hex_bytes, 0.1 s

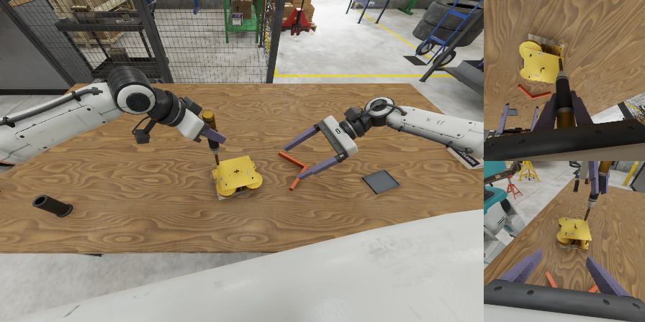R 177 448 327, -75 64 -16, -21 0 98, 110. L -76 369 367, 43 81 39, -67 0 74, 32. Base. Head -12 54. Camera 577, 0 81 59, 100 0 0

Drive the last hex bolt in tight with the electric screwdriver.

80080080080080080024A8037FB7FC800800800D47800800800800800
